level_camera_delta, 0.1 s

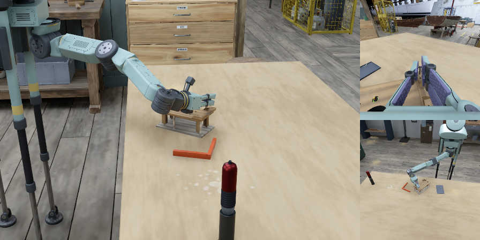R 110 631 1607, 68 24 69, 71 0 -70, 6. Base. Camera 760, 0 41 91, 100 0 0

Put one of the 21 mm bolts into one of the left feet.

R500505499500500500499 B500500500
